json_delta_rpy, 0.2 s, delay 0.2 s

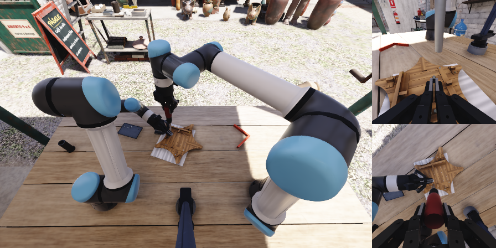R 386 85 336, -2 0 -100, -57 -82 1, 34. L 404 103 82, -54 -77 -34, -82 57 0, 2. Camera -87 -1 855, 59 0 -81, -1 -100 0

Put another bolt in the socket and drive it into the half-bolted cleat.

{"right": {"position": {"x": 0.3, "y": 1.1, "z": 0.0}, "grip": 0.00}, "left": {"position": {"x": 1.4, "y": 2.2, "z": 5.4}, "rotation": {"roll": -4.1, "pitch": 3.0, "yaw": 0.0}, "grip": 0.00}}
